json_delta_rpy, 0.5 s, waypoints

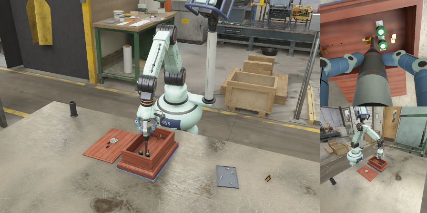R 498 54 170, 2 -2 -100, 74 -67 3, 30, tips 0 -24 144, 19 10 143, -20 11 143. Base. Camera 1561 565 907, -82 -34 -45, -39 92 2

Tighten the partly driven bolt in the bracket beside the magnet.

{"arm": {"position": {"x": -0.1, "y": -0.3, "z": -10.0}, "rotation": {"roll": 0.0, "pitch": 0.1, "yaw": 0.0}, "grip": 0.10, "thumb": {"thumb_x": -1.0, "thumb_y": 14.4, "thumb_z": -6.4}, "index": {"index_x": -17.9, "index_y": -10.1, "index_z": -10.4}, "middle": {"middle_x": 17.9, "middle_y": -10.0, "middle_z": -9.0}}, "base": {"forward": 0.0, "left": -0.1, "turn_left": 0.0}}
